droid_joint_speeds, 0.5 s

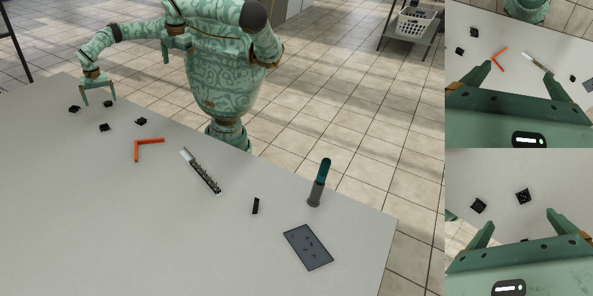R joints 81 67 -73 101 121 -110 13, 476 -379 150, -3 4 -100, 83 -56 -4, 110. L joints 140 12 -95 105 161 -101 120, 350 -10 376, 0 0 -100, 0 100 0, 110. Torso joints 279. Base. Camera 1176 735 866, -65 -42 -63, -56 83 3

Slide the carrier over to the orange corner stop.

[0.07, -0.11, -0.16, -0.10, -0.14, 0.11, -0.33, 0.00, 0.00, 0.00, 0.00, 0.00, 0.00, 0.00, 0.00, 0.00, 0.001, 0.000, 0.000, 0.000]
